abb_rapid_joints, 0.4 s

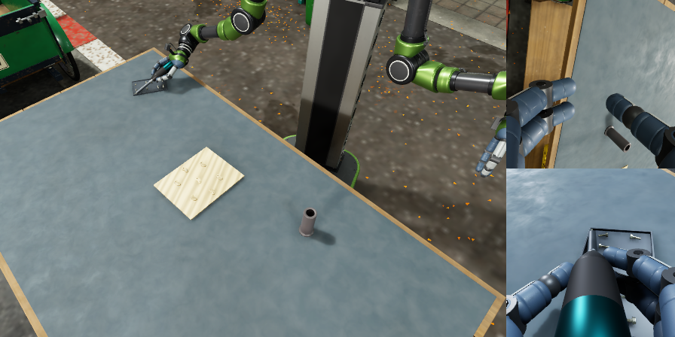R joints 96 10 57 67 -97 -9, 245 -675 56, 76 -50 -43, -55 -83 -1, 21, tips 0 -20 145, 12 19 146, -12 18 146. L joints 68 1 112 70 -86 114, 400 541 258, 54 -8 -84, 82 -15 55, 26, tips 0 22 146, 12 -21 147, -12 -21 147. Torso joints 699. Base. Camera 1194 251 992, -56 -28 -78, -44 90 0
T_ROB_R: MoveAbsJ [96.1,10.3,56.7,66.8,-96.6,-9.4], vmax, fine, tool0;
T_ROB_R: g_MoveTo 21.4;
T_ROB_R: Set_thumb [0.0,-20.3,144.7];
T_ROB_R: Set_index [11.5,18.7,146.0];
T_ROB_R: Set_middle [-11.5,17.7,146.3];
T_ROB_L: MoveAbsJ [68.2,1.4,111.6,70.0,-85.9,114.4], vmax, fine, tool0;
T_ROB_L: g_MoveTo 25.8;
T_ROB_L: Set_thumb [0.0,22.1,145.6];
T_ROB_L: Set_index [11.5,-20.9,146.8];
T_ROB_L: Set_middle [-11.5,-20.7,146.7];
Set_torso [698.5];
Set_base [0.0,0.0,0.0];

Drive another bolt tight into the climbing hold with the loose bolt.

T_ROB_R: MoveAbsJ [97.4,11.2,47.0,92.0,-94.9,16.8], vmax, fine, tool0;
T_ROB_R: g_MoveTo 6.8;
T_ROB_R: Set_thumb [0.0,0.5,136.7];
T_ROB_R: Set_index [11.5,2.3,139.4];
T_ROB_R: Set_middle [-11.5,-0.7,139.3];
T_ROB_L: g_MoveTo 26.0;
T_ROB_L: Set_thumb [0.0,22.2,145.6];
T_ROB_L: Set_index [11.5,-20.2,146.8];
T_ROB_L: Set_middle [-11.5,-20.7,146.6];
Set_base [0.0,-0.1,0.0];
